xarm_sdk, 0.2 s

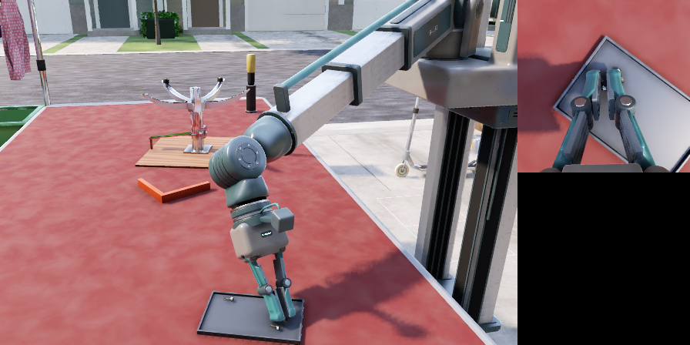R 639 625 23, -19 54 -82, 95 32 0, 6. Base. Camera 783 1169 456, -19 -91 -36, -98 20 0
arm.set_servo_cartesian([639.0, 624.9, 22.7, -179.8, -35.2, 108.8])
arm.set_gripper_position(53)
base.move(0.0, 0.0, 0.0)

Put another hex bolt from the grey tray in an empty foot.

arm.set_servo_cartesian([633.4, 597.3, 41.4, -180.0, -34.5, 111.7])
arm.set_gripper_position(0)
